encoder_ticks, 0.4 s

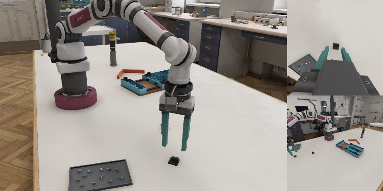R joints 70 63 54 -21 75 -136, 186 -509 813, -1 1 -100, 71 -71 -1, 42. Camera -107 -1009 1186, 35 86 -38, 93 -38 0
2843,2770,2660,1804,2901,504,42

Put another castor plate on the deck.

2848,2804,2614,1803,2906,502,42
